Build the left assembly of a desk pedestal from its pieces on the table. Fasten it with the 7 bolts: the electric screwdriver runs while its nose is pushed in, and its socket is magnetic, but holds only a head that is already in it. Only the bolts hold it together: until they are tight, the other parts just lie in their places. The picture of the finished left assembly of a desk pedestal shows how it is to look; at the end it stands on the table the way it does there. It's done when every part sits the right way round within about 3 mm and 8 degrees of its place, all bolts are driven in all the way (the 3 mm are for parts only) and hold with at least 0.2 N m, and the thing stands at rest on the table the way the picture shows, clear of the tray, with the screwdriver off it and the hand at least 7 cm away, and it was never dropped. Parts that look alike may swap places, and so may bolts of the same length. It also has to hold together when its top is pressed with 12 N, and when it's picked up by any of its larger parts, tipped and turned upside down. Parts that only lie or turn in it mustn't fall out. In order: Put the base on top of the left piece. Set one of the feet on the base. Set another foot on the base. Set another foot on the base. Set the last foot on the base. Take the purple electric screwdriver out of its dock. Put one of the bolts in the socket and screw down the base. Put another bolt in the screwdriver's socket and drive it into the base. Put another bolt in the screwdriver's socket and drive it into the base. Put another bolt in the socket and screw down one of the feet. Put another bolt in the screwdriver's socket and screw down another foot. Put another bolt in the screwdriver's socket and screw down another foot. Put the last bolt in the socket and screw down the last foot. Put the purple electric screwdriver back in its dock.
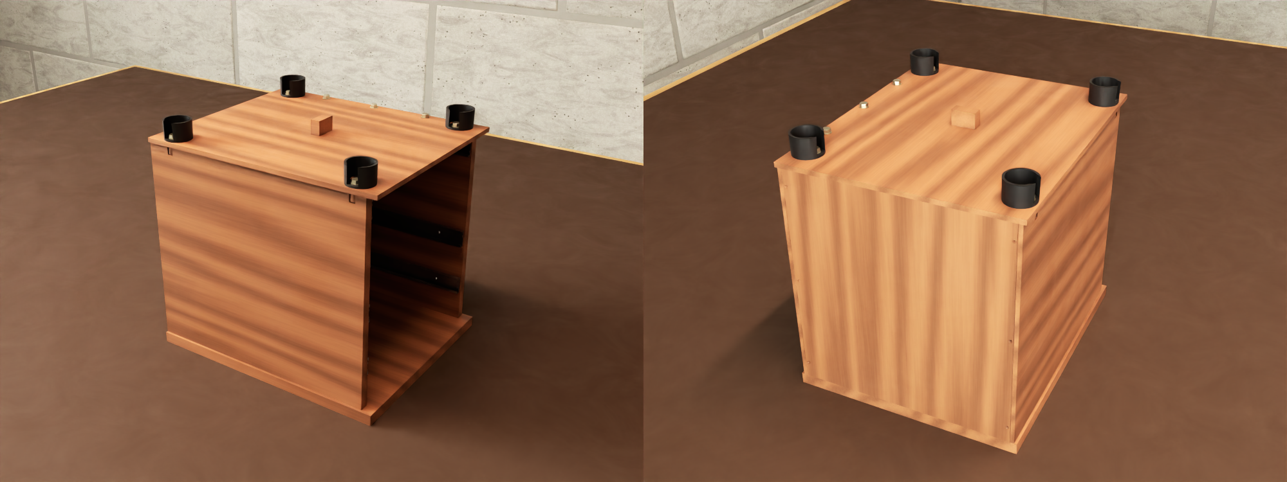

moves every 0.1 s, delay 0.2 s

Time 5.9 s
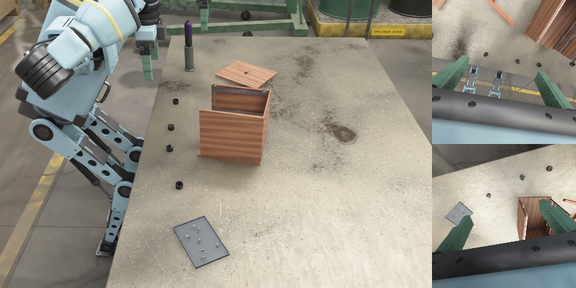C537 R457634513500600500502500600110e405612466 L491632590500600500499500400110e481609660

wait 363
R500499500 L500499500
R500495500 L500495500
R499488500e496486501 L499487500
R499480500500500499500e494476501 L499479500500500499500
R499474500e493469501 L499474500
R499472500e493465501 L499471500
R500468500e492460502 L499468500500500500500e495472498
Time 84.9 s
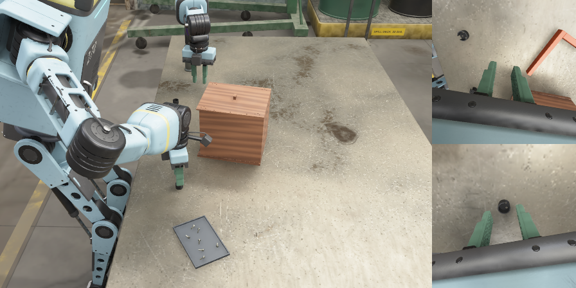C537 R473713488500600500521500402040e439633423 L485692600500600501598500479026e458617668

R500508500
hold
hold
R500499500500500500460
hold
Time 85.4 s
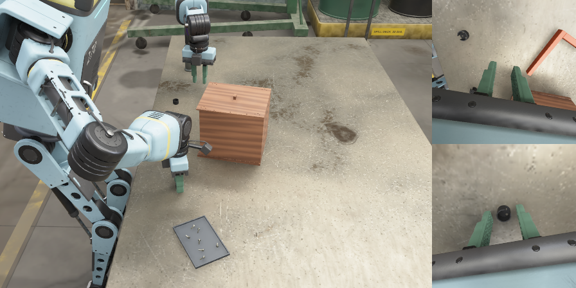C537 R472719488500600500520500402040e439636424 L485692600500600501598500479026e458617668

hold
hold
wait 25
R500499500 L500498500
R500494500e501494499 L500493499
R502485500500499500500 L497488496500498500504
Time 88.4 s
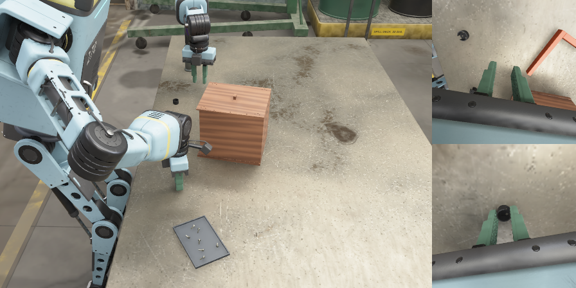C537 R472718488500600500520500402021e439636424 L485692600500600501598500479026e458617669

R506474502500496500500 L489486486500492500500
R511467504500492500500 L480489475500485500505
R518466506500484500500 L475495465500481500500
R523469507500476500500 L472503462500479500505
R527470508500472500500 L472513462499476500500e518515469
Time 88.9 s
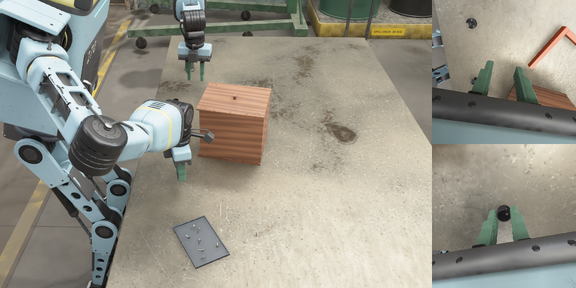C537 R474710489500600500525500403021e441630423 L482687595500600500599500487035e460616666

R529470508500470501500 L474521464499475500500
R531470509500470500500e519482513 L476527466500475500500
R533469510501470500500 L478530468500476500500
R532470510500469500500 L481532473499480500500
R531472510500469500500 L485531480499485500500
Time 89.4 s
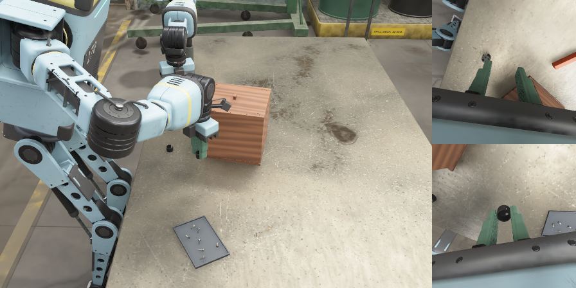C537 R490691493500600500571500430021e450622429 L466694573501600500594499534040e469626649

R530472510500470499500 L492523489500492500500
R530473510500470499500 L497516496500497500500
R528475510500470500500 L500508499
R527478511500470500500
R528479514500471499500
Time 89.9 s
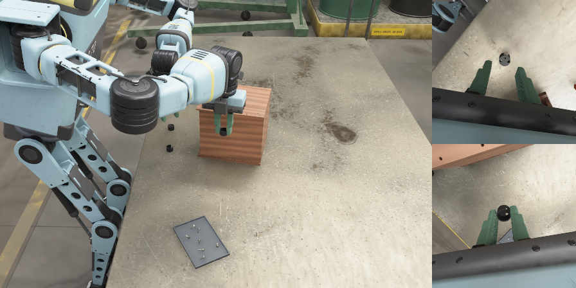C537 R507675499500600500598500480021e459615438 L459709564500600500583499555040e469638639

R529482518500472500500
R531487525500472500500
R531495530500473499500
R525504528500476499500
R516512520500481499500
